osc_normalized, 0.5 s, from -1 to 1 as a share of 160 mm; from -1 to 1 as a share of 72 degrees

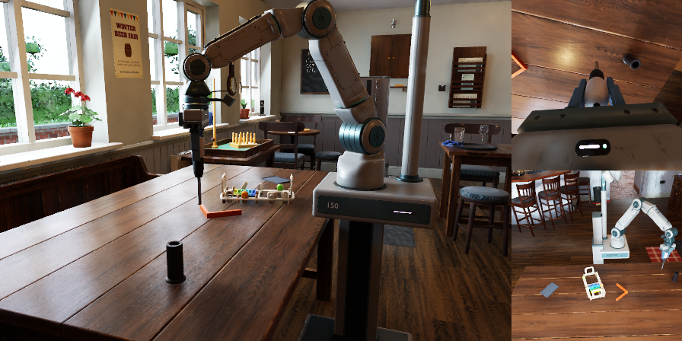R 410 -392 285, 0 0 -100, 95 30 0, 34. Base. Camera 1313 99 444, -92 -33 -19, -34 94 0

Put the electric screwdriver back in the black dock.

[0.661, 0.065, -0.089, 0.000, 0.000, 0.000, 1.00, 0.000, 0.000, 0.000]
